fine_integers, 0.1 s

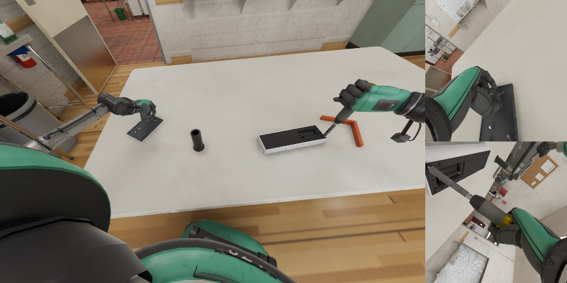R 656 -216 202, 86 50 -12, -51 86 -8, 0, tips 36 65 102, 19 35 71, 5 34 70, -9 31 66, -22 30 63. L 498 490 22, 9 1 -100, -98 -18 -9, 1, tips 17 -35 106, 18 -59 108, 6 -43 74, -10 -40 66, -22 -39 59. Base. Head 20 46. Camera 139 28 499, 54 24 -81, 34 -94 -5
65645,-21550,20203,-5065,16204,3372,0,3615,6518,10209,1933,3511,7106,514,3427,7040,-941,3076,6571,-2169,3003,6289,49791,48997,2230,-23597,19692,-922,116,1745,-3475,10611,1840,-5874,10796,603,-4307,7411,-1002,-4020,6628,-2157,-3929,5941,0,0,0,3475,8030

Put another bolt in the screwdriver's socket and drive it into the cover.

65740,-21517,19787,-5061,16188,3385,0,3405,7147,9768,2072,4418,5715,457,4524,5735,-1095,4183,5077,-2257,3804,4489,49851,48982,2257,-23598,19692,-916,133,1747,-3480,10657,1831,-5884,10801,595,-4311,7425,-1007,-4027,6577,-2109,-3910,5929,4,2,1,3472,8031
